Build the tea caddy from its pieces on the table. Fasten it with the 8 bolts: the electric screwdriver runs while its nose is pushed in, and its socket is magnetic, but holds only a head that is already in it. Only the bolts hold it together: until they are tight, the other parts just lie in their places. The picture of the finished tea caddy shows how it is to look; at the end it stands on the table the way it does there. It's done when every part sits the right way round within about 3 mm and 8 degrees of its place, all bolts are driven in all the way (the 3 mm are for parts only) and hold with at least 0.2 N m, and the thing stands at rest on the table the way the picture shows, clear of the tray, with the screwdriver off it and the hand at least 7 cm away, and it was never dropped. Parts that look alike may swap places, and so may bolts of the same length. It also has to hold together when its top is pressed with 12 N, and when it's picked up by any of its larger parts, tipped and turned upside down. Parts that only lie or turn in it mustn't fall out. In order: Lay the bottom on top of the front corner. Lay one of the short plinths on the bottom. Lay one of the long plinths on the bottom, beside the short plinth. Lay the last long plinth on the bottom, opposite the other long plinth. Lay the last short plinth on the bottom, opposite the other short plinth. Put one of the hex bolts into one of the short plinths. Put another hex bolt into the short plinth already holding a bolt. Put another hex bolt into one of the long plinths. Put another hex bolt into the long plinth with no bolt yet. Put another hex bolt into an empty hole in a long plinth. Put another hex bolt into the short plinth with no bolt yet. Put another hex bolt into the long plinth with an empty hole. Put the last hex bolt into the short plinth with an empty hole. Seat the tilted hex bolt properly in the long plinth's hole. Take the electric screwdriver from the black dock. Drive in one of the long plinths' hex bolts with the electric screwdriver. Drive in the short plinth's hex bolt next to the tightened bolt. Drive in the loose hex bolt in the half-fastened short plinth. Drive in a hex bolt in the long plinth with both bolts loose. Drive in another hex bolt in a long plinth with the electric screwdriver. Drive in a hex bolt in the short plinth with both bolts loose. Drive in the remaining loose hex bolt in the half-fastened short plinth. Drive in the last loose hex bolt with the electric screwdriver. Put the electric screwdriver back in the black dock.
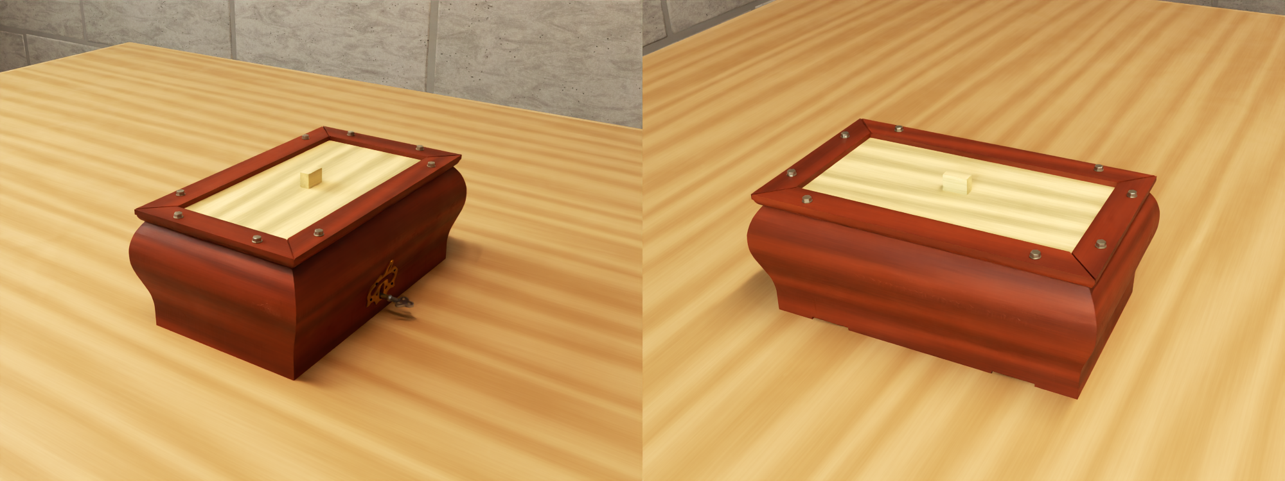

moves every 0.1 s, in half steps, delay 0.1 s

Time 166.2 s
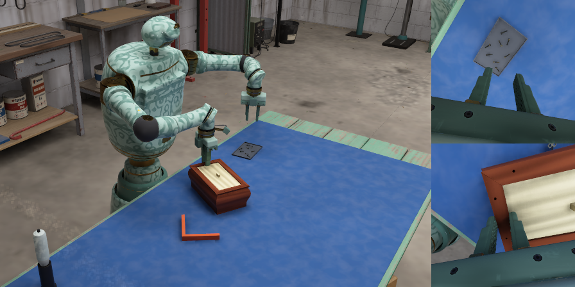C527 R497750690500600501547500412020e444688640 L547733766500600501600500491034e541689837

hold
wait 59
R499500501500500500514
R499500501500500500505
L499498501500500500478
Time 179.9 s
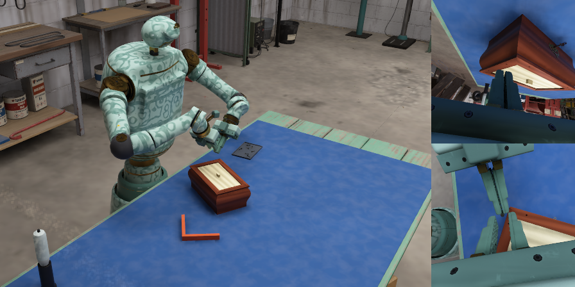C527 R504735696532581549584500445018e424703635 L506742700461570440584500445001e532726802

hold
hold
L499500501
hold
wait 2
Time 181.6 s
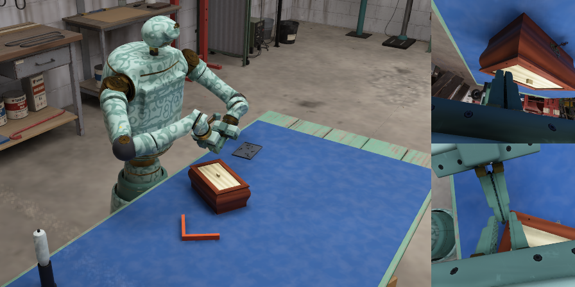C527 R505738698532581549584500445018e425706636 L506742700461569439584500446001e531727802

hold
hold
R499498501
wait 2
L500500500
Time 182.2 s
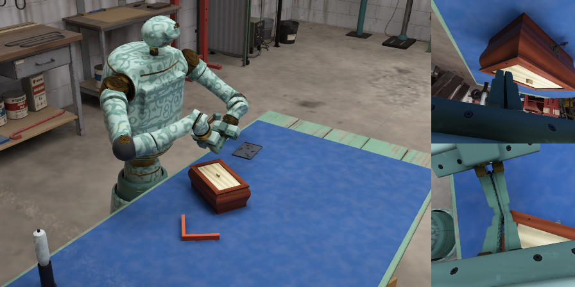C527 R505738698532581549584500445006e425706636 L506742700461569439584500446001e531727802

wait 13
L500500500500500500515
L500500500500500500509
hold
hold
hold
hold
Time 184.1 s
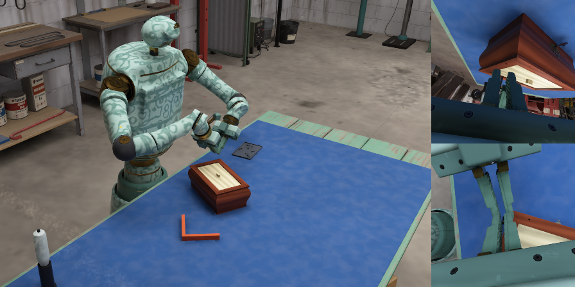C527 R505738698532581549584500445006e425706636 L506742700461569439584500446010e531727802

L499498501
R497498497 L501494504
R496498493 L504490510
R497496486499500501500 L509488517
R497496477496500501500 L513486524503498500500
R503498460490500504500 L519490535510494501500
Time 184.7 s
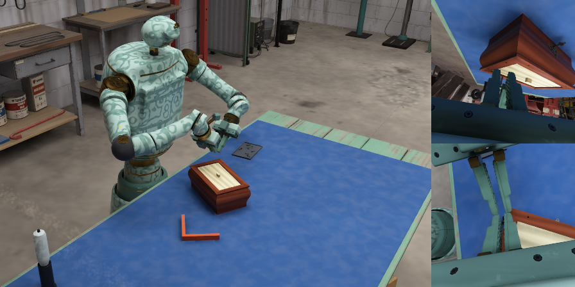C527 R505738697532581549584501445006e424705635 L507741702461569439584500446010e532726804

R511500443485500510500 L522496547518490501503
R516502424479500516500 L530504561525482503500
R521502411475500517500 L539508575533476504500
R519502401472500517500 L544516589537472503500
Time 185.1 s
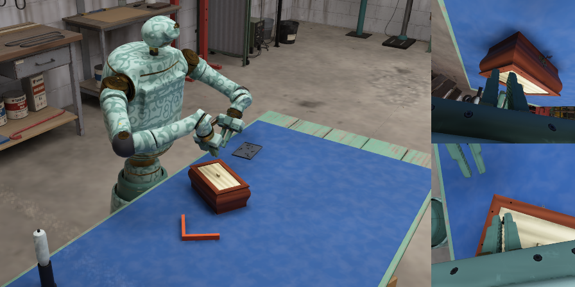C527 R507738684526588540584501445006e426700634 L512740712465576445589507454013e536720811

R518504399472500517500 L546528593538470501500
R518502399472500517500 L545538594538468498500e503470557
R519500401472500517500 L545542592537468497500
R522502404472502517500 L543548593535466496500
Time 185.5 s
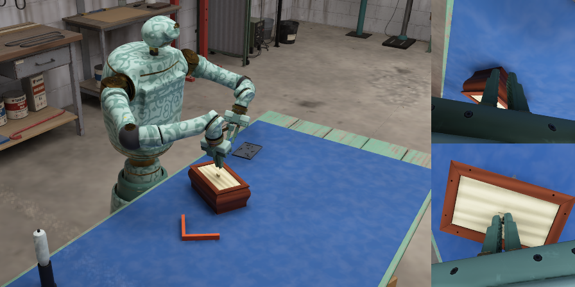C527 R511739663513597522584501446006e433693635 L522745731476589460596517479013e539711824

R522504409473500516500 L546548596534466494500
R516510424476500513500 L546548596532466493500
R511518443482500510500 L546548593532464490500
R505522466489500506500 L543546587530466490500
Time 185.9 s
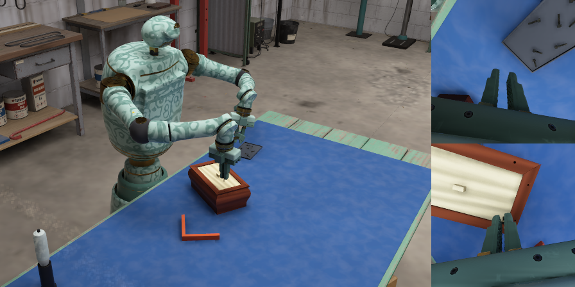C527 R515740643501600504584501445006e442689639 L532756752487597479598515509013e537706836

R503522483 L542546580527468490500
R500516494497500500500 L533540566521474490500
L523532548515480490500
L513522530508488494500
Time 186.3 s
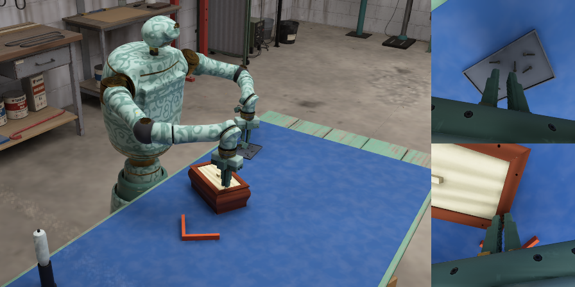C527 R516744638498600499584501445006e444691641 L541766769498600496594503534013e534704843

R499500501 L507512513
L500506503501500499500
hold
hold
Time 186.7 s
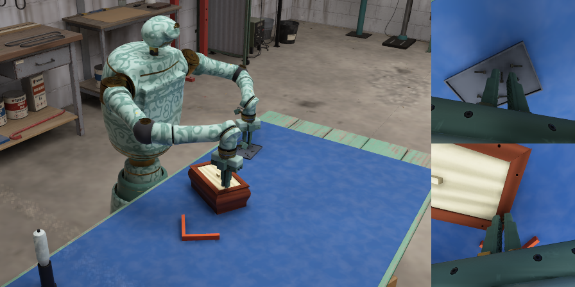C527 R516745639498600499584501445006e444691641 L543769773501600500592499539013e534705844

L500498500
hold
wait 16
R499500499500500500506 L500502500
R497502497 L500508497
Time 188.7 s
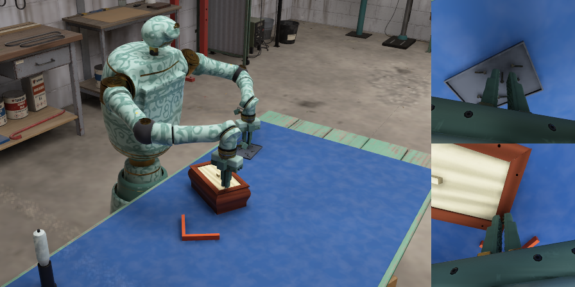C527 R516745639498600499584501445006e444691641 L543769773501600500592499539013e534705844

R497504497 L500512497
R497506500 L500512500
R499506501 L499510501
R499504501 L497506500
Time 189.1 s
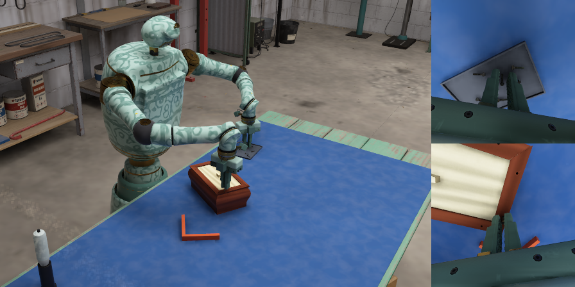C527 R516746638498600499584501445006e444691641 L543772772501600500592499539013e533706843

R499504501 L499504499
R500504500 L500502500
R500504500 L499502501
R499502501 L499504501
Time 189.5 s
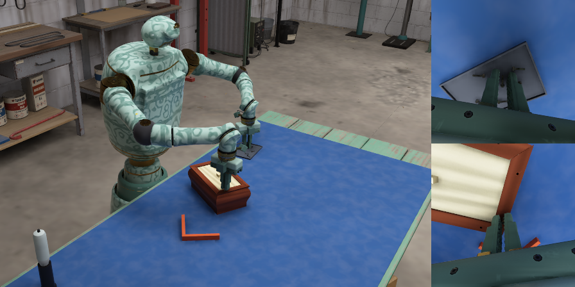C527 R516747638498600499584501445006e444692641 L543773772501600500592499539013e533706843

R497502500
R497504500 L499504501501500501500
R500504500
R500502500
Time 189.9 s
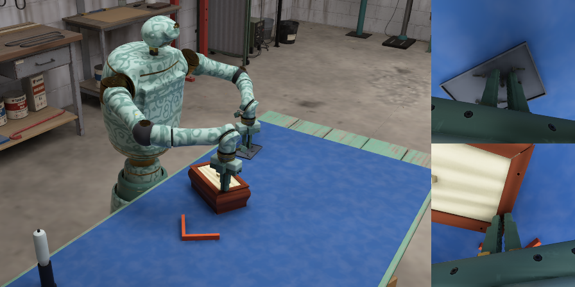C527 R515748638498600499584501445006e443692641 L543773772501600501592499539014e533707843

R500502500
L499502501
hold
R500504500
L499504501
R499502501
hold
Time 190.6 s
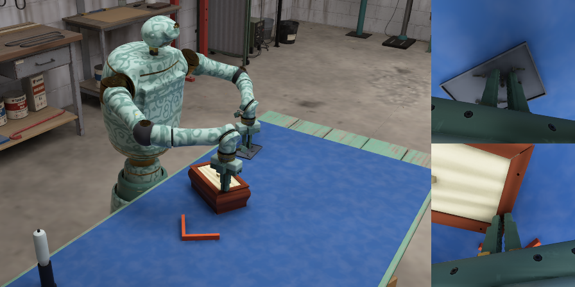C527 R516748638498600499584501445006e443693641 L543773772501600501592499539014e533707843

R499502499
L499502501
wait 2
R499504499 L499504501
hold
R499502499
hold
R499504499 L499502501
L499502501500500500496
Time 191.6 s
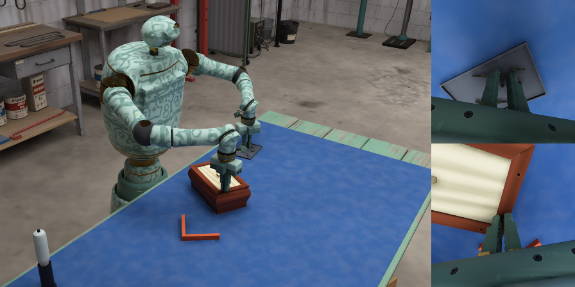C527 R516748638499600499584501445006e443693641 L543773772501600501592499539014e533707843

hold
R499502499 L500502500500500500497
hold
L500502500500500500497
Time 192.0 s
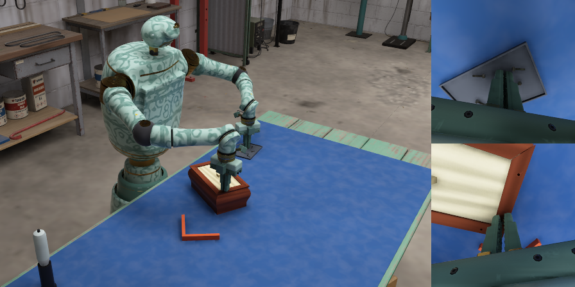C527 R516748638499600499584501445006e443693641 L543773772501600501592499539003e533707843

R499504499
hold
L500504500500500500506
hold
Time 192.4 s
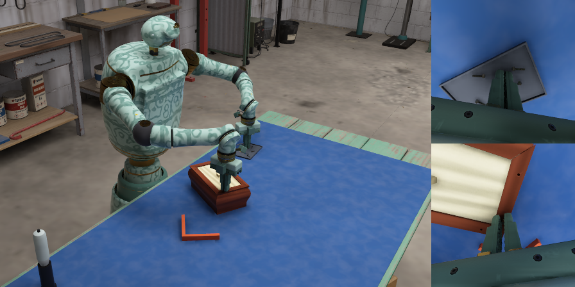C527 R516748638499600499584501445006e443693641 L543773772501600501592499539002e533707843

hold
hold
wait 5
Re499532507
hold
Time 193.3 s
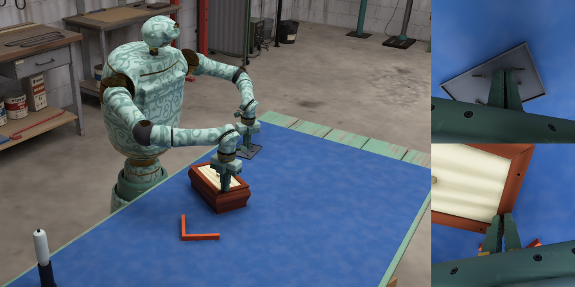C527 R516748638499600499584501445006e443693641 L543773772501600501592499539002e533707843

hold
hold
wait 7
R499504499500500500514 L500504500500500500490
R499504499500500500510
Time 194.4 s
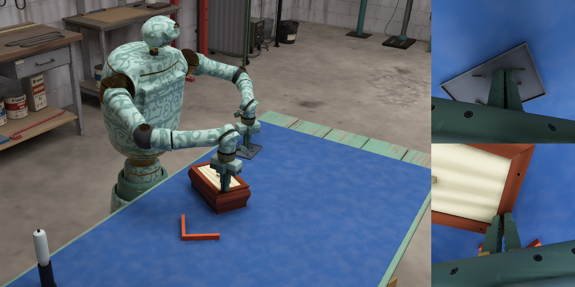C527 R516748638499600499584501445006e443697642 L543773772501600501592499539002e533707843

R500502500
hold
L499502501
R500490500 L499494501
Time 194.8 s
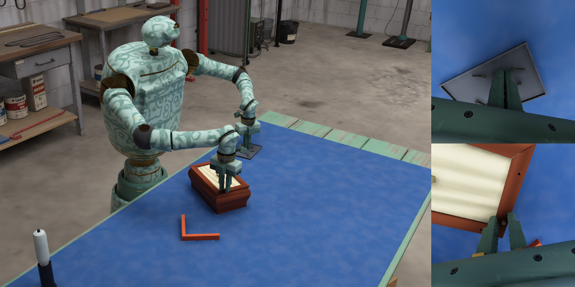C527 R515749638499600499584501445016e443697641 L543773772501600501592499539002e533707843

R500478500 L500480500
R499454507 L496454493499504501500
R497434514503500497505 L491434483494508503500
R496434533507500496500 L483424466487516507500
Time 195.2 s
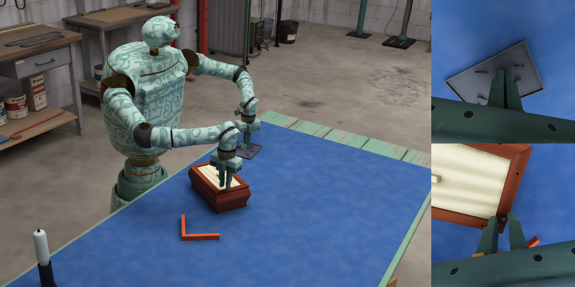C527 R516744639499600499584501445016e443694641 L543768771501600500593500538002e534705843

R496444555513500493500 L474420446483524511500
R498462574515500490497 L464426431476532513500
R496478583520500489500 L460434421470538513500
R494490595521500487500 L457442413466540512500
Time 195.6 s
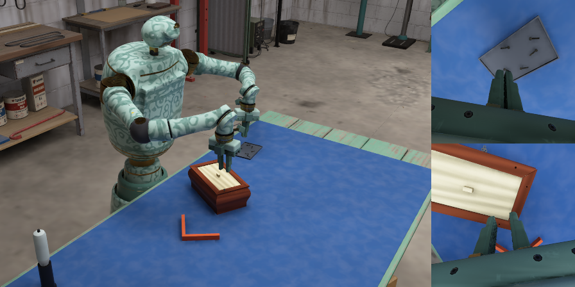C527 R515732649505600507584500445019e441689639 L538751761493599488597510520002e537701840

R495496602523500486500 L457454407463540509500
R495498608525500486500 L455468403459540507500
R495498608525500486500 L455482403456540505500e494554452
R494496606525500486500 L455490406453538502500
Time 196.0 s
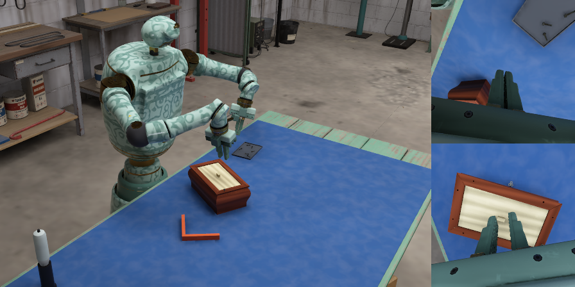C527 R514730671515596522584500445018e438693638 L528741741478592467597518486002e540705830

R491496606527500484500 L455496408455536500500
R495498602524500484500 L461498420458532497500
R498500602524500484500 L468498430462526496500
R503506590521500487500 L478498451472516497500
